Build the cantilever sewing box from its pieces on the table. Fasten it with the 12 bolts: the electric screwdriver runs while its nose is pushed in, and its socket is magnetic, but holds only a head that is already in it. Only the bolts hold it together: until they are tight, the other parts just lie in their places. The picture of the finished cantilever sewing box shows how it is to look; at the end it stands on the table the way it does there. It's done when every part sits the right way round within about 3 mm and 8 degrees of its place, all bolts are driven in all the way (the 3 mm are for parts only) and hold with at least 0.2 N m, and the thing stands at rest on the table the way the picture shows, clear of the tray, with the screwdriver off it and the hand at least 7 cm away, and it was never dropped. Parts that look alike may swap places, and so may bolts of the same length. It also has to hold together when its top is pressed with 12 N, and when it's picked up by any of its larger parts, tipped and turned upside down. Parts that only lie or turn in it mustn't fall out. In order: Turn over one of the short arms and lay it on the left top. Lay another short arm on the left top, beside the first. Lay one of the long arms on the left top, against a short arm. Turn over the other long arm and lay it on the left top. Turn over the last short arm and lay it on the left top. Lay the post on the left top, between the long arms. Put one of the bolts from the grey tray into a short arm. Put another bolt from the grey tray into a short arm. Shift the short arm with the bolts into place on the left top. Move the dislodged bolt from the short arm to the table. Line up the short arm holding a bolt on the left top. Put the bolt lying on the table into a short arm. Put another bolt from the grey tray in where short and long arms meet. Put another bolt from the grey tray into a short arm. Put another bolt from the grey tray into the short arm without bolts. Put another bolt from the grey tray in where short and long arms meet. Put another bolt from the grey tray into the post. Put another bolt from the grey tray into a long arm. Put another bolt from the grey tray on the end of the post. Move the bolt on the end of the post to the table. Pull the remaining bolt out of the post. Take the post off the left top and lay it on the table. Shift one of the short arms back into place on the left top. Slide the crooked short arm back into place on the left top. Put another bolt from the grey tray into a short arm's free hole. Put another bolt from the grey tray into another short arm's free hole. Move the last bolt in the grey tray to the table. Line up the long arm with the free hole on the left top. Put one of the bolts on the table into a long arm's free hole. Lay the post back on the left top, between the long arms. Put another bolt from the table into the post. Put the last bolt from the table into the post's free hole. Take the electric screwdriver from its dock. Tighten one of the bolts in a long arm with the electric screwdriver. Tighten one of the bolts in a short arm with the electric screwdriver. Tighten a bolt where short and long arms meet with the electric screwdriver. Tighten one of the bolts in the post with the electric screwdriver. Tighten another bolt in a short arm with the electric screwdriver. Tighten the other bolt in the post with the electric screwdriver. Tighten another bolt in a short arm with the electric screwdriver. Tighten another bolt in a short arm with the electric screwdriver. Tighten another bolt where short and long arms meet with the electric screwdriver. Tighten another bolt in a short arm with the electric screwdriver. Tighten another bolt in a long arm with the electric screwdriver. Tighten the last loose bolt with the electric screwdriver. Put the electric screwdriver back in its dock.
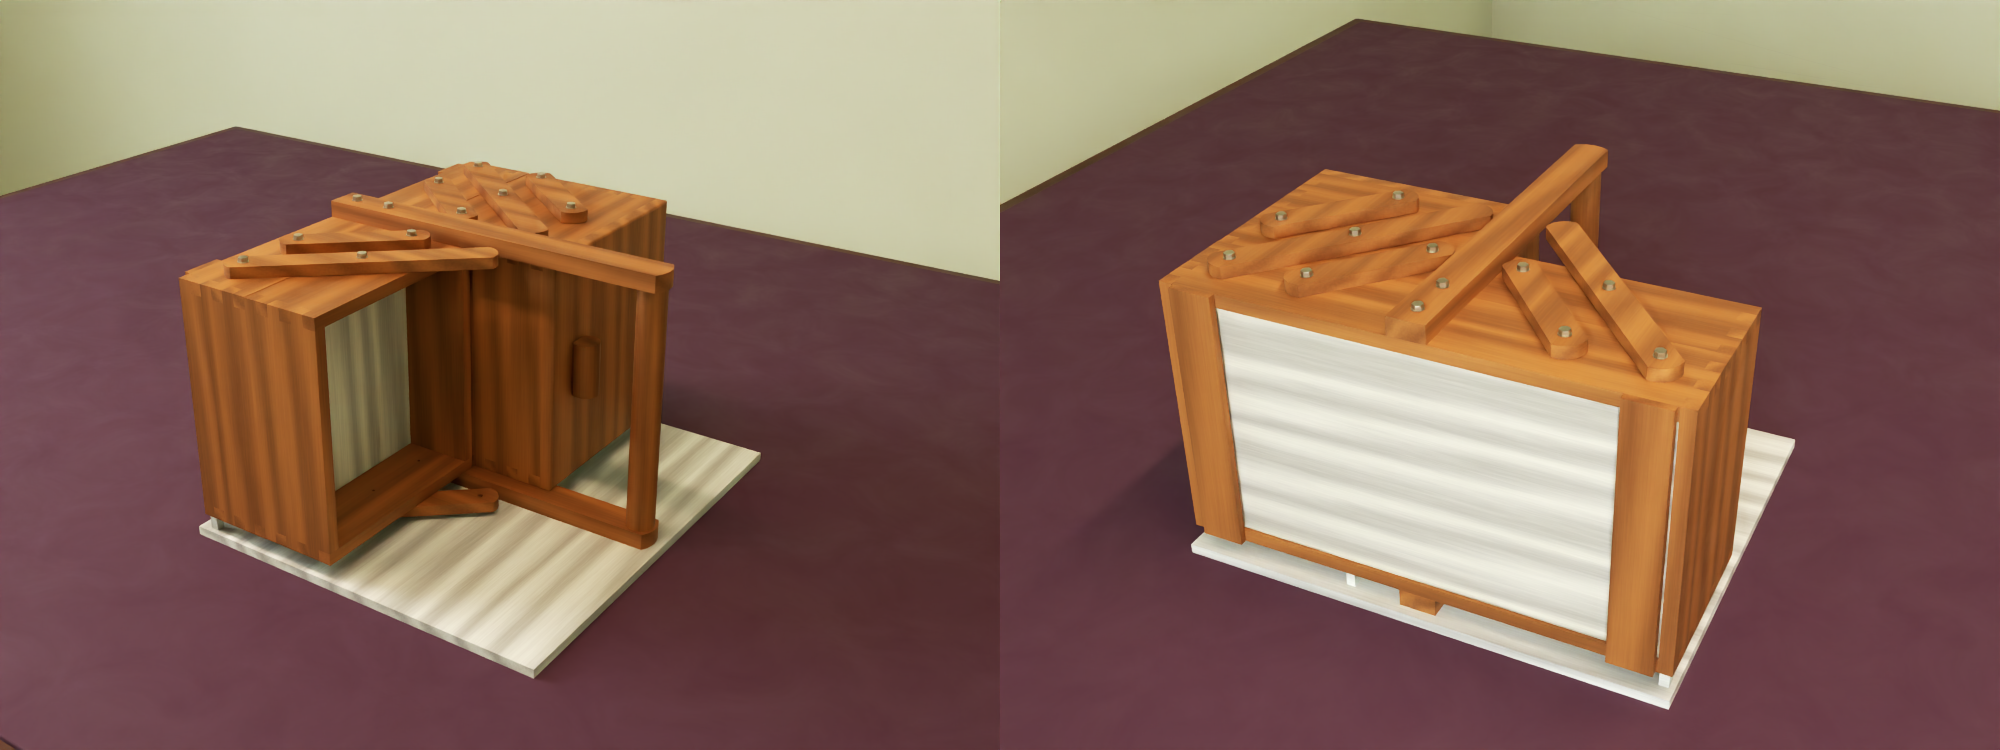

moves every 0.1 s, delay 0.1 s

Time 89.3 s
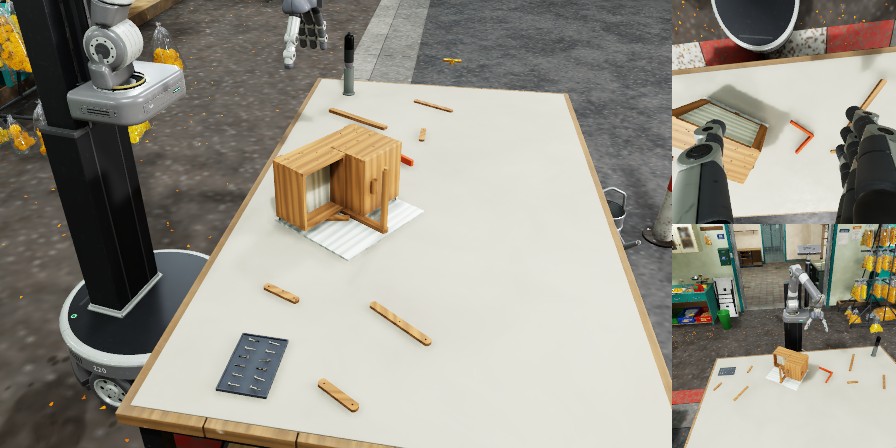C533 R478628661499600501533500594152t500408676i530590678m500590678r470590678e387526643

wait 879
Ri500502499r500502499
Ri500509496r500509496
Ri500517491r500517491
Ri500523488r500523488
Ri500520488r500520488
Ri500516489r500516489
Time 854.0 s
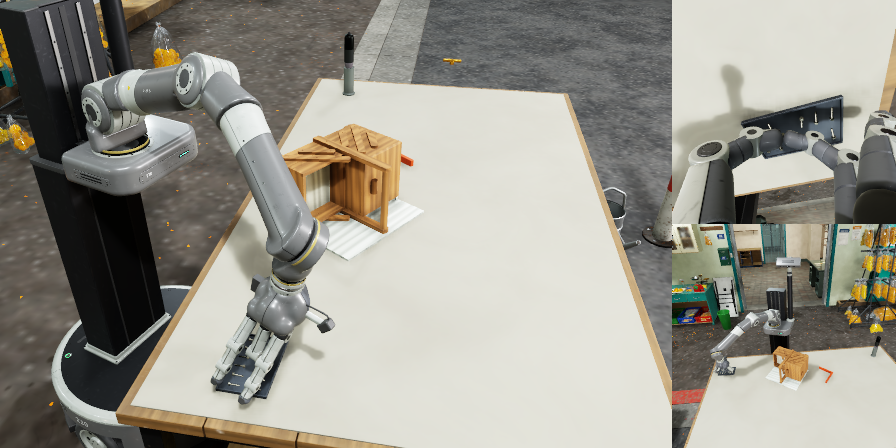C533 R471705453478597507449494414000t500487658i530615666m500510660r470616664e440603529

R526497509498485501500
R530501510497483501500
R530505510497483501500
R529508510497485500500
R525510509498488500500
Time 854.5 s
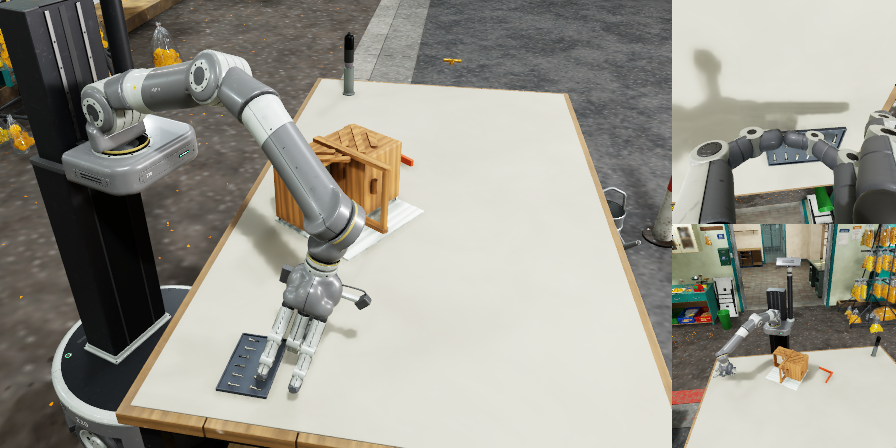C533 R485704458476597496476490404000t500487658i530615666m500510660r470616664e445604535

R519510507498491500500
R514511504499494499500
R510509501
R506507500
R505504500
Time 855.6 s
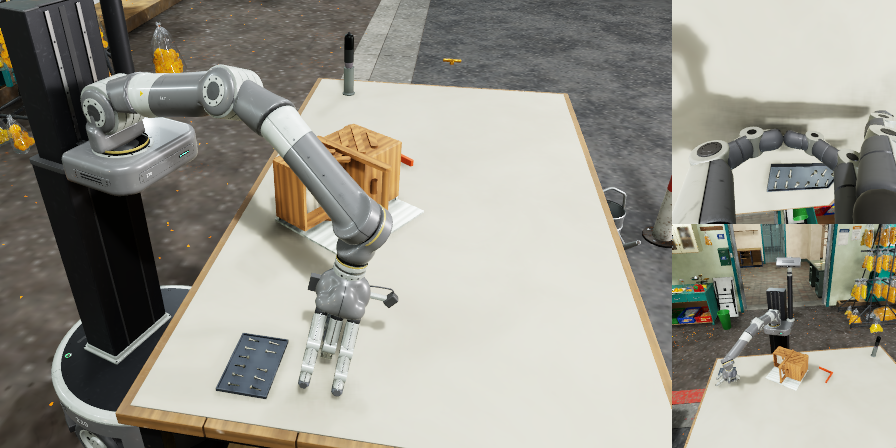C533 R497711461478597490490487401000t500487658i530615666m500510660r470616664e449611537

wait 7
R500502500
R500504500
R500504500
R500503500
R500502500
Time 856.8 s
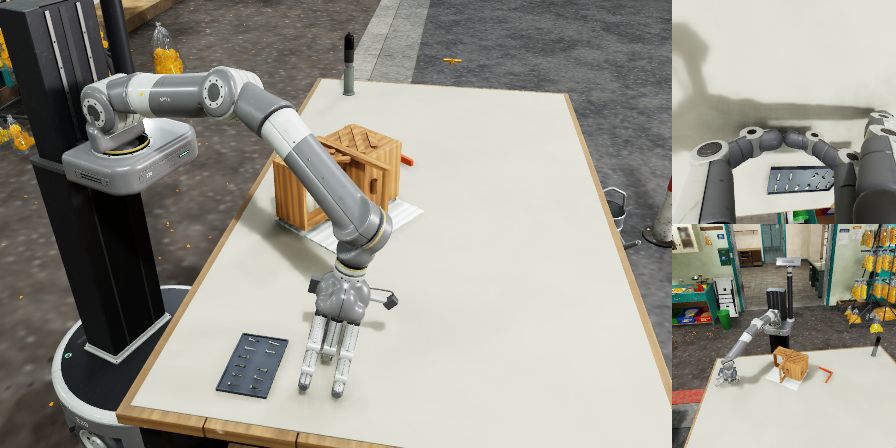C533 R497712461478597490490487401000t500487657i530615666m500510660r470616664e450612537

R500503500
R500504500
R500500500
hold
hold
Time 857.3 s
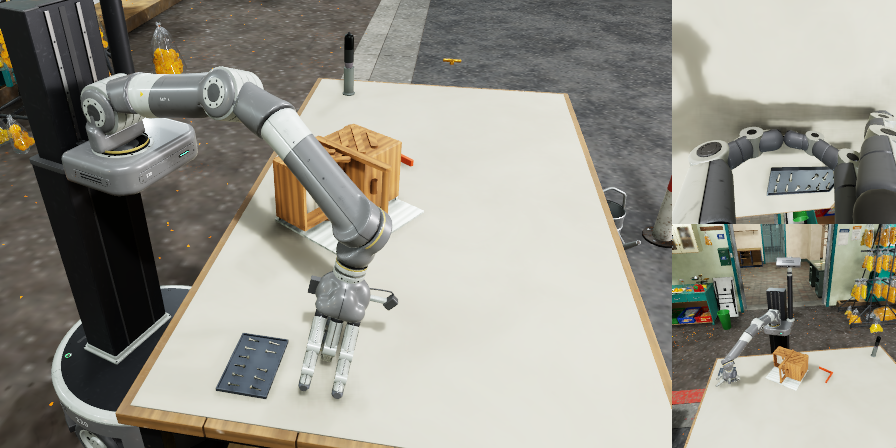C533 R497712461478597490491487401000t500487657i530615666m500510660r470616664e450612537

hold
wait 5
Ri500504497
Ri500502499m500499500
Rt500499500i500500501m500501500
Rt500498500m500502500
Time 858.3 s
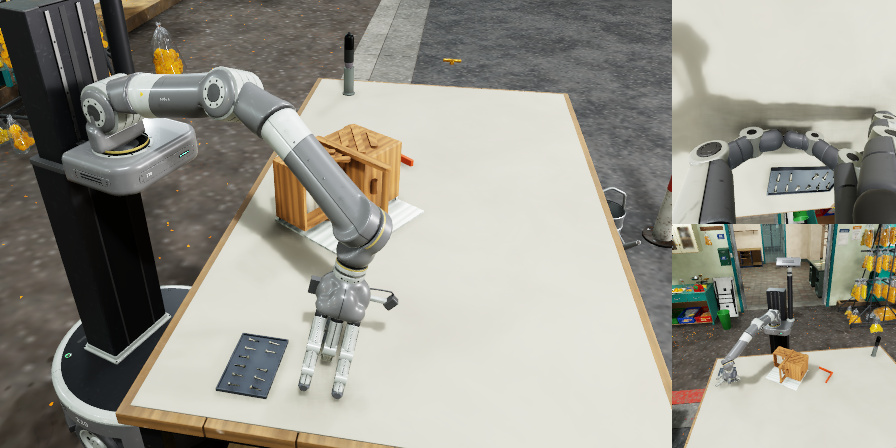C533 R497712461478597490490487401000t500487657i530616664m500510660r470616664e450612537

Rt500497500i500499501
Rm500502500
hold
R500499500
R500497500
R500494500t500500501i500502498m500501500r500502498
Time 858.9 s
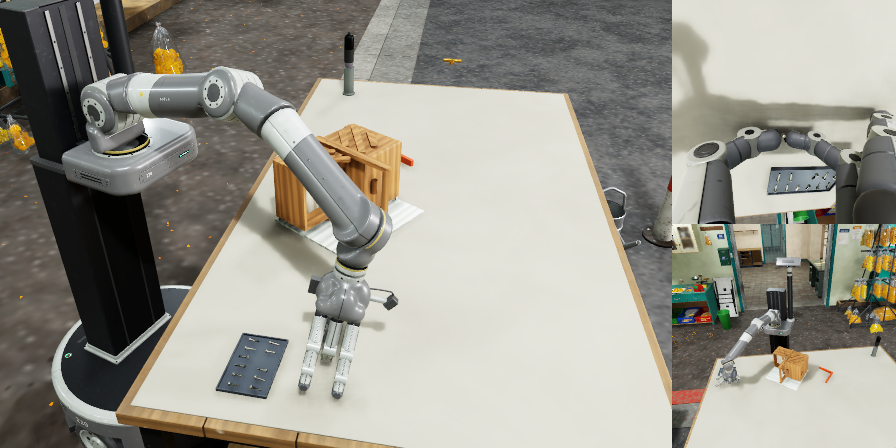C533 R497712461478597490490487401005t500484657i530615665m500512660r470616664e450612537

R500492500i500506495r500505496
R500495500i500508494r500507494
Ri500507494r500507495
Ri500505496
Rr500503498
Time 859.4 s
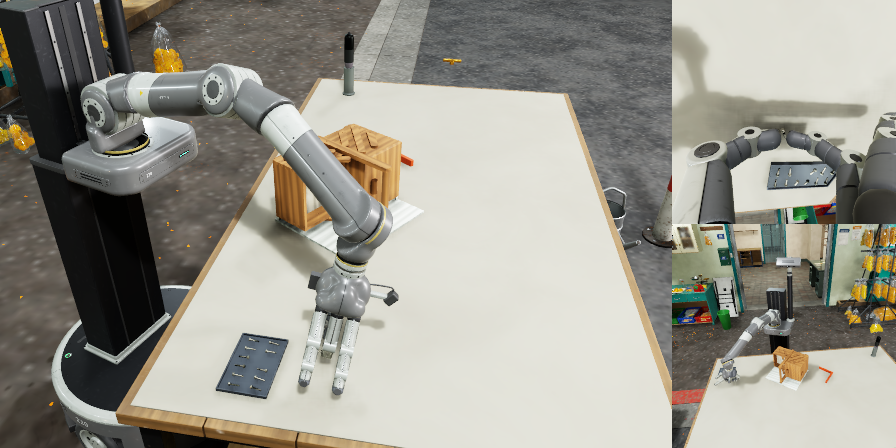C533 R497710461478597490490487401006t500484658i530622660m500513660r470623658e449611537

Ri500503497
hold
hold
hold
Rr500501499
hold
hold
hold
Rr500502498
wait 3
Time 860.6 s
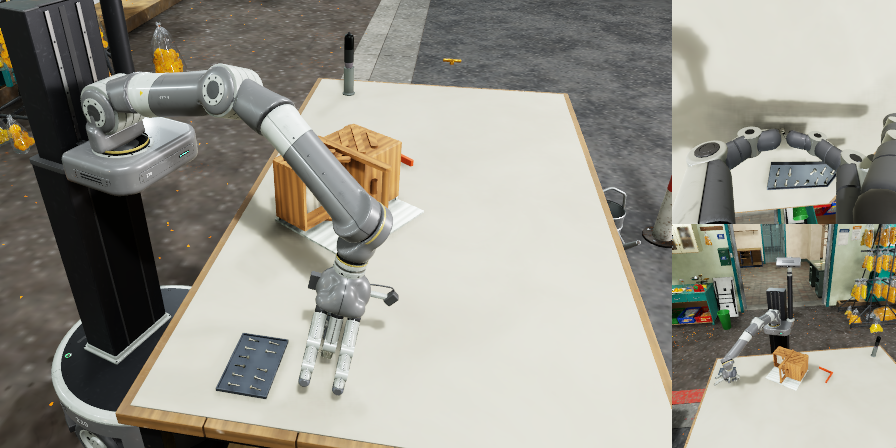C533 R497710461478597490490487401006t500484658i530624657m500513660r470623659e449611537

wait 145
R499499500500495500500
R498499501500488500500
R499498501500487500500
R499499501499490500500
R499500501499494500500
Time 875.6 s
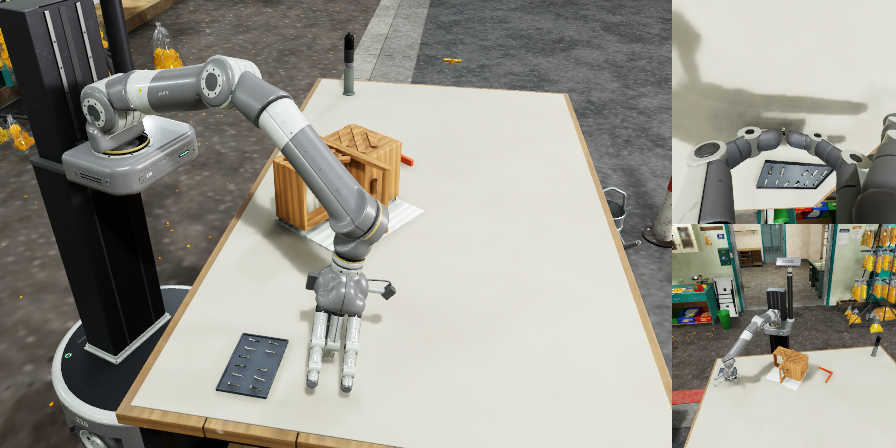C533 R497710461479597486506487401006t500484658i530624657m500513660r470623659e449607539

hold
hold
hold
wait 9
R500501500
R500502500
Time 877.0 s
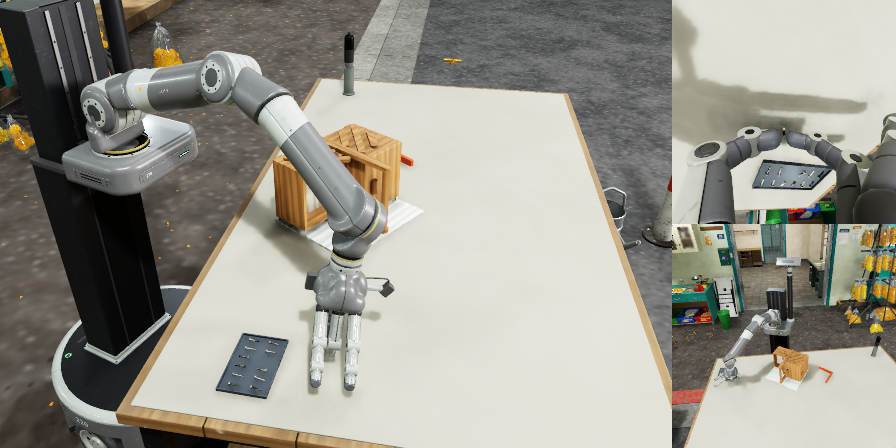C533 R497710461480597485509487401006t500484658i530624657m500513660r470623659e449605540

R500504500
R500504500
R500504500
R500503500
R500503500
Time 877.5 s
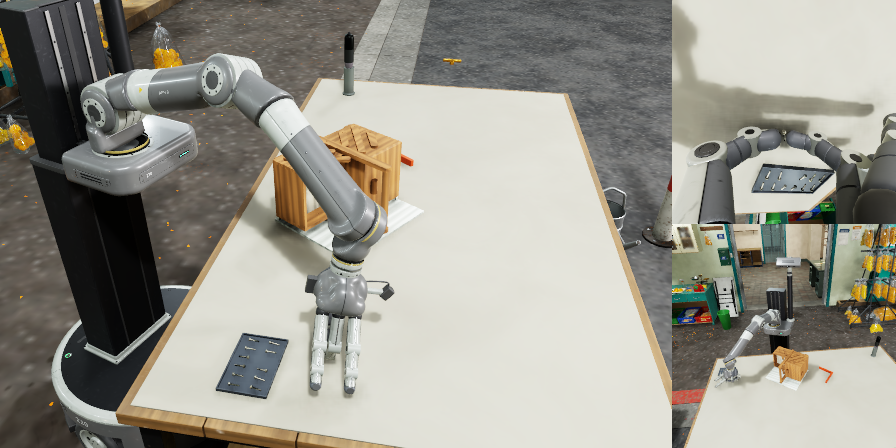C533 R497712461480597485509487401006t500484658i530624657m500513660r470623659e449606540

R500502500
R500502500
R500503500
R500504500
R500500500
Rt500499502
hold
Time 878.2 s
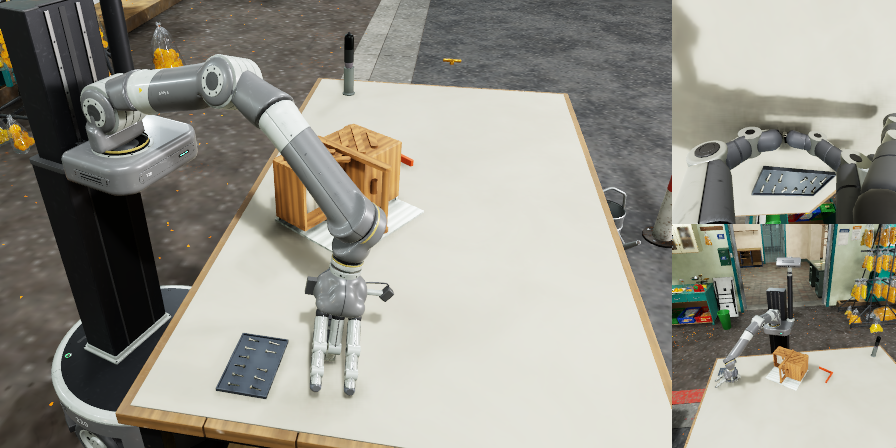C533 R497712461480597485509487401005t500485657i530624657m500513660r470623659e449607539

Rt500499502
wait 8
Rt500498502
hold
Rt500498501
hold
hold
hold
hold
hold
Rt500498501
hold
hold
hold
hold
hold
R499501502
Rt500504501m500495500r500502498
Rt500504500
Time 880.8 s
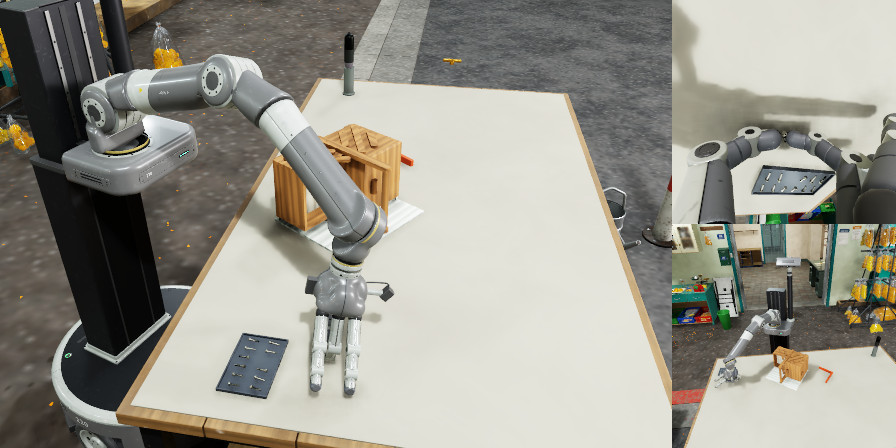C533 R497712461480597485509487401006t500484658i530624657m500513660r470623659e449606540

Rt500505500m500495500
Rt500504500m500496500
Rt500500499i500499501m500497498r500502498
Rt500501498i500493506m500495497r500499501
R499500499r500496503
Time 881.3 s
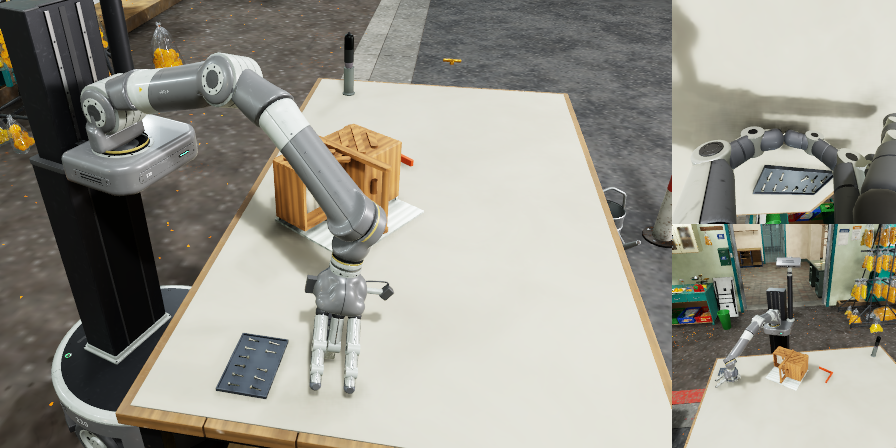C533 R497712462480597485509487401000t500487659i530624657m500510661r470622660e449606540

R499498500i500492506r500495504
R500496500i500492506r500495504
R501493500i500492506r500494505
R500491500i500492505
R500489500i500494504r500497502
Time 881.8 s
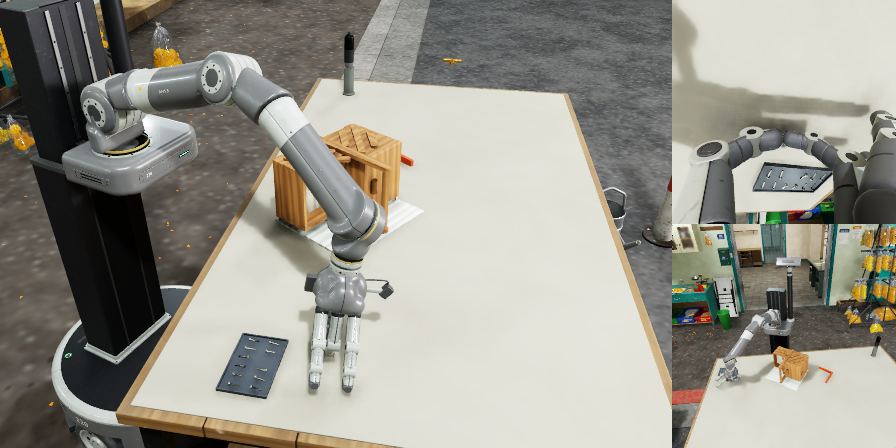C533 R496711462480597485509487401000t500486658i530613666m500509660r470616665e449605540

R500489500i500496503r500500499
R500489500i500497502r500501499
R500493500r500498501
R500497500i500499500r500494504
Ri500499500r500495503
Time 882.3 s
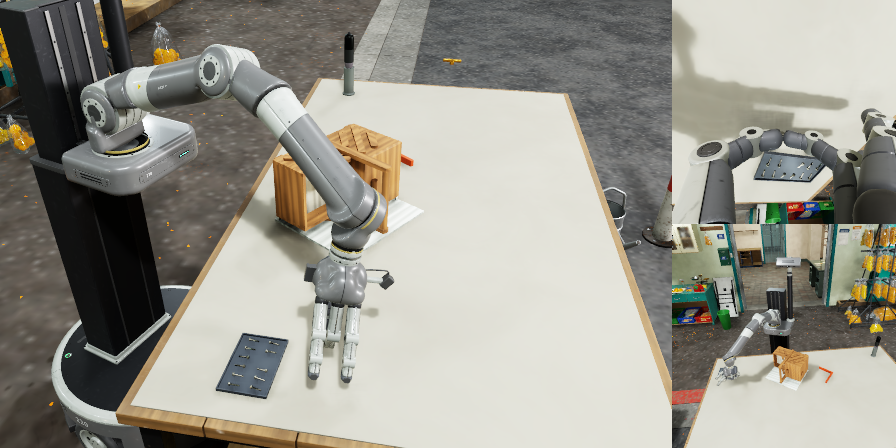C533 R496705462480597485509486401000t500486658i530606671m500509660r470613666e448602541

Rr500496502
Rr500497502
hold
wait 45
R500502500
R500505500
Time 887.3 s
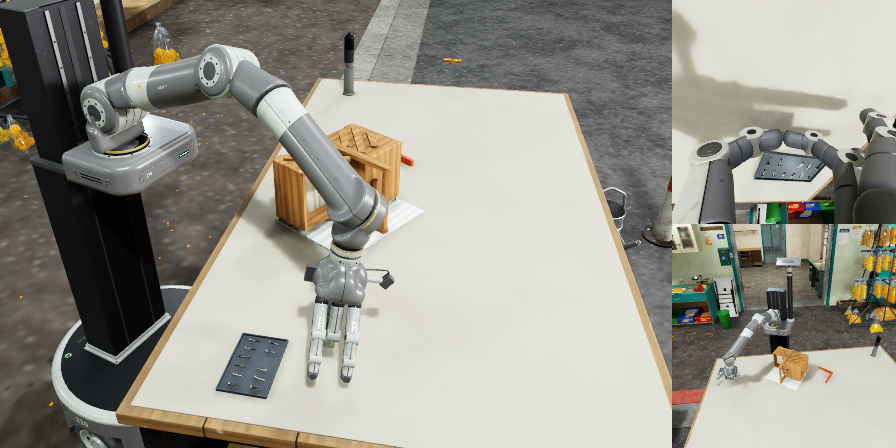C533 R496705462480597485509487401000t500486658i530605671m500509660r470606671e448602541

R500506500
R500505501
R500505501
R500505500
R500506499
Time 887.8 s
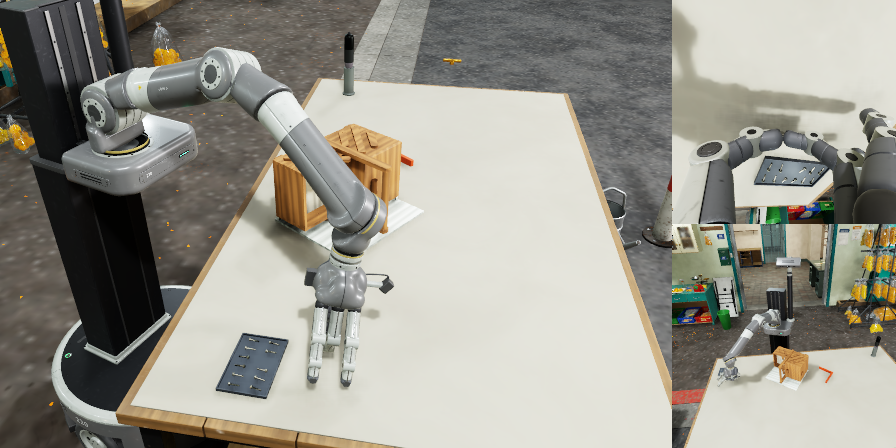C533 R496708462480597485509487401000t500486658i530605671m500509660r470606671e449604541

R500505500
R500505500
R500504500
R500504500
R500504501
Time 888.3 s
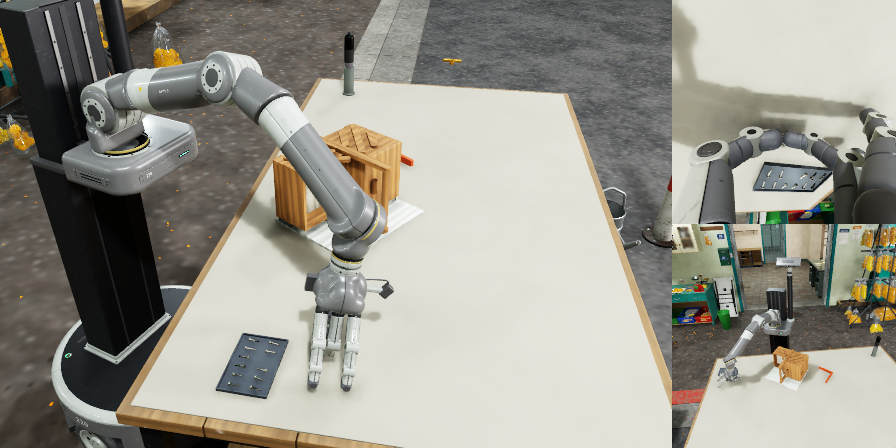C533 R496711462480597485509487401000t500486658i530605671m500509660r470606671e449605540

hold
hold
hold
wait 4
Rt500502499m500497498
Rt500501500m500499500
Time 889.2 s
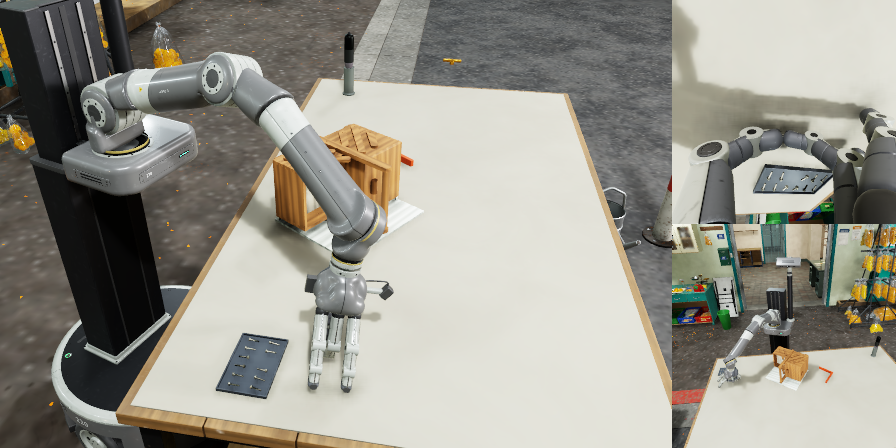C533 R496712462480597485509487401000t500486658i530605671m500509660r470606671e449606540

Rt500499500m500501500
Rt500498500m500502500
Rt500497500m500503500
Rt500498500i500507496m500504500r500507495
Ri500513492r500513491
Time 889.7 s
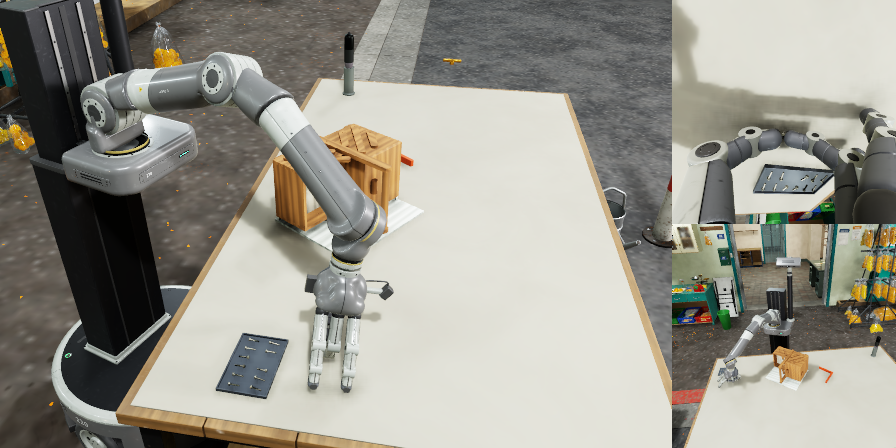C533 R496712462480597485509487401003t500484658i530605671m500511660r470606671e449606540

Ri500515489r500515489
R500499500i500512491r500512491
R500496500i500508493r500507494
R500494500i500505496r500504496
R500493500
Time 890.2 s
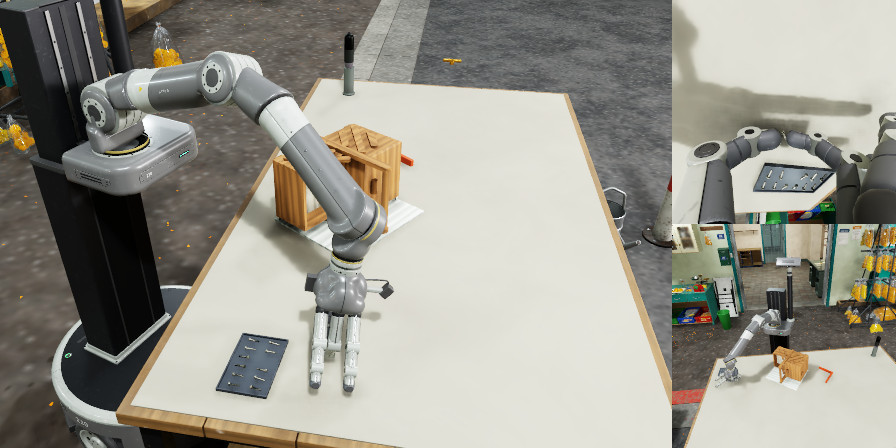C533 R496711462480597485509486401006t500484658i530622659m500513661r470622659e449605540

R500493500i500502499r500502498
R500495500
hold
hold
Ri500502498
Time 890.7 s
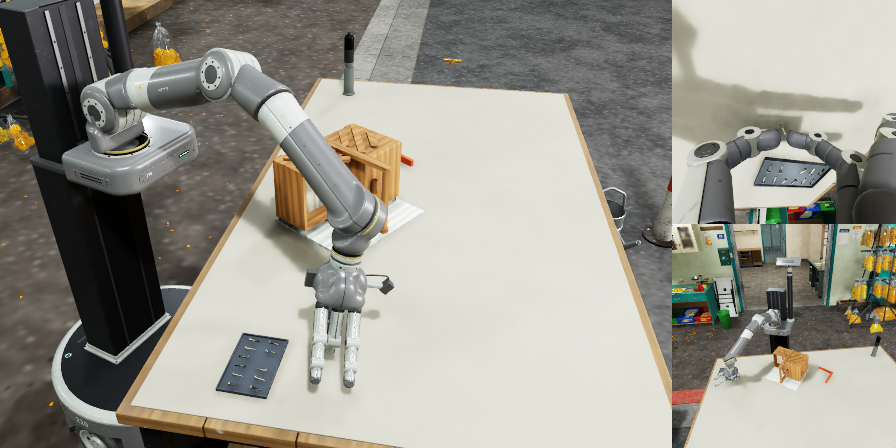C533 R496709462480597485509487401006t500484658i530623659m500513661r470624657e449604540

Ri500502498
hold
hold
hold
Ri500503497
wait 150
R500500500500499500500
R500500500500494500500
R499500501500489500500
R499501502500487500500
R499501501500488500500
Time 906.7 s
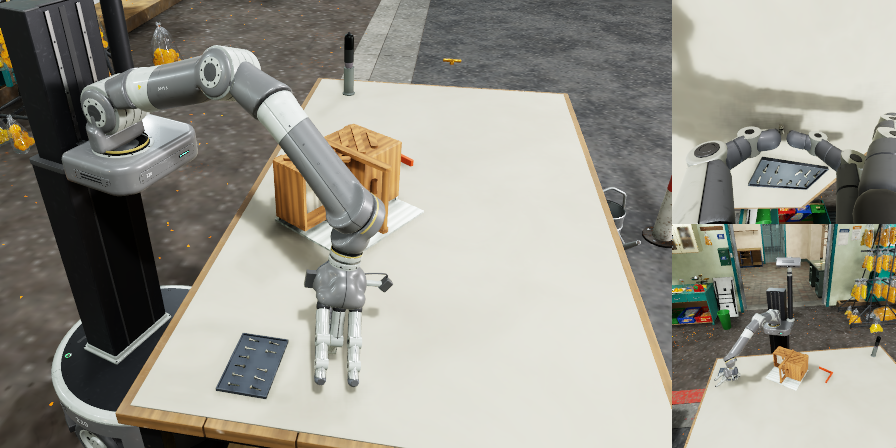C533 R496709462481597483518487403006t500484658i530622659m500513661r470624657e448602541

R500500501500490500500
R499500501500492500500
R499500500500496500500
hold
R500500500
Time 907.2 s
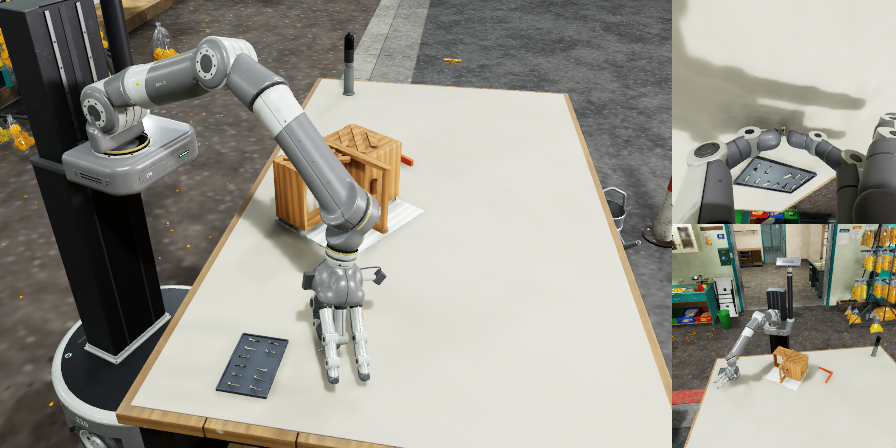C533 R496709463484597480535487407006t500484658i530622659m500513661r470624657e447598542

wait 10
R500501500
R500503500
R500504500
R500504500
R500504500
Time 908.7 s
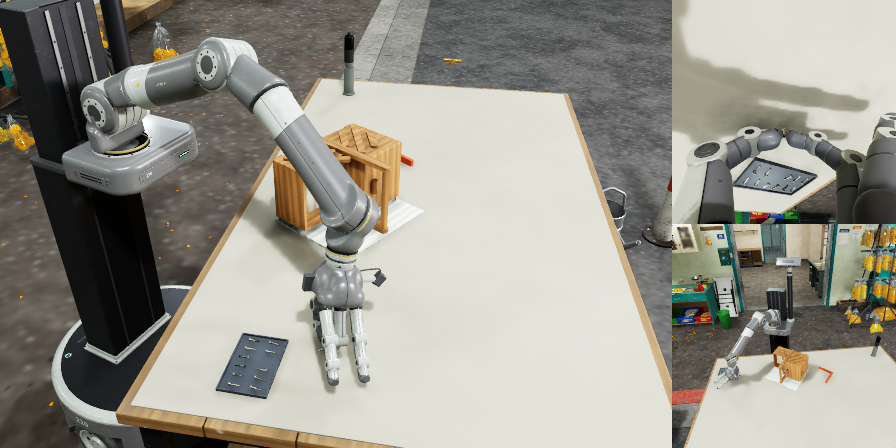C533 R496710463484597480534487407006t500484658i530622659m500513661r470624657e447599542

R500504500
R500504500
R500503500
R500502500
R500502500
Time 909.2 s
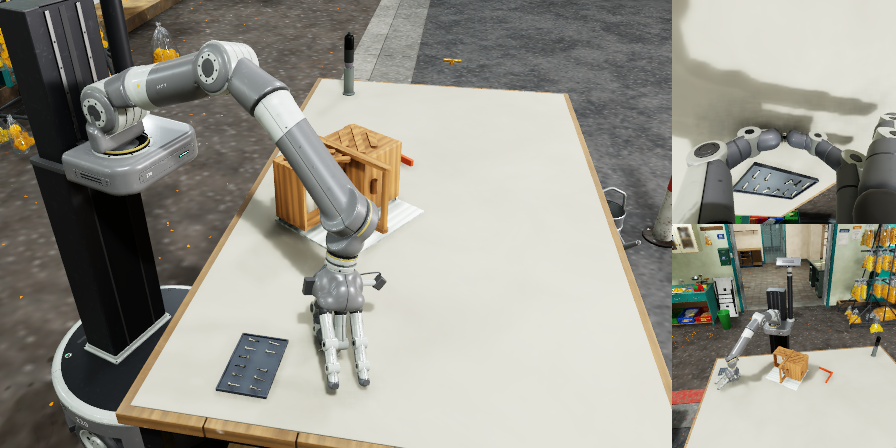C533 R496712462484597480534487407006t500484658i530622659m500513661r470624657e448600541

R500503500
R500504500
R500500500t500500501
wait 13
Rt500499501
hold
hold
hold
hold
hold
hold
hold
hold
hold
hold
hold
hold
R499501501
hold
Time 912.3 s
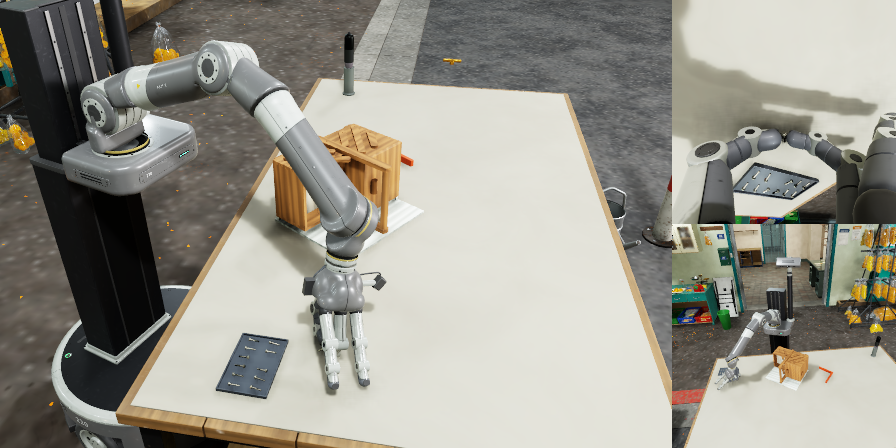C533 R496712463484597481534487407006t500484658i530622659m500513661r470624657e448600541

R499501502i500502498m500499499
Rt500504501m500494500
R499500501
Rt500504500i500503497m500495500
Rt500499500m500499499
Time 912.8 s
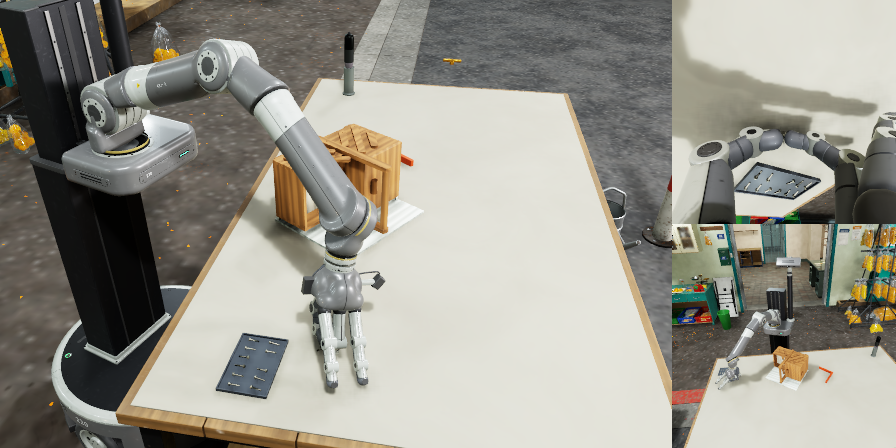C533 R496712463484597481534487407000t500487658i530621660m500510661r470624657e447599542

R500501499t500501498i500502498m500496497r500498502
Rt500502498i500499501m500495497r500495504
R500500499i500496503r500493506
R500498500i500496503r500492506
R500496500i500496503r500493505
